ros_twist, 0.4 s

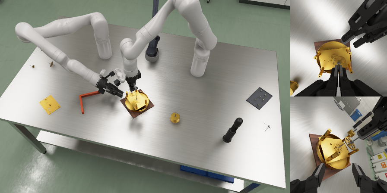R 408 -102 77, 8 89 -45, 72 25 64, 60. L 405 -24 154, 0 -2 -100, -75 -66 2, 1. Camera 1139 257 1235, -54 -15 -83, -25 97 -1

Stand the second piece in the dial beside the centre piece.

right_twist: {linear: {x: 0.000, y: 0.000, z: 0.000}, angular: {x: 0.00, y: 0.00, z: 0.00}}
right_gripper: {position: 0.060}
left_twist: {linear: {x: -0.004, y: -0.006, z: -0.087}, angular: {x: 0.03, y: 0.00, z: 0.06}}
left_gripper: {position: 0.000}
